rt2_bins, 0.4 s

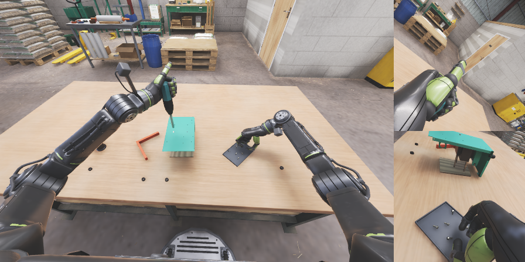R 521 -225 794, -31 14 -94, 41 91 0, 7, tips 17 31 106, 18 63 108, 6 44 74, -10 40 66, -21 39 60. L 565 67 1119, 30 -95 -9, -95 -30 3, 0, tips 65 -96 80, 22 -36 67, 5 -34 71, -11 -35 73, -28 -41 77. Base. Head 2 47. Camera 104 3 1366, 68 2 -73, 3 -100 0

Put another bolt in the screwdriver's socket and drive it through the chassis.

0 126 130 121 128 128 128 236 128 128 128 128 128 128 128 128 128 128 128 128 128 128 128 128 128 128 128 128 128 255 128 128 128 128 128 128 128 128 128 128 128 128 128 128 128 128 128 128 128 128
